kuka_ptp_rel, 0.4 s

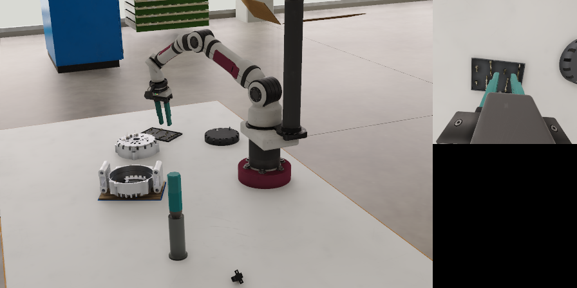R joints 67 61 60 -30 68 61, 178 -516 815, -13 -10 -99, -63 77 0, 26. Camera 748 1583 1561, -32 -87 -36, -93 36 -2

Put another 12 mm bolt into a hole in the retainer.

PTP_REL {A1 0.90, A2 0.60, A3 -0.60, A4 0.48, A5 -0.56, A6 -1.04}
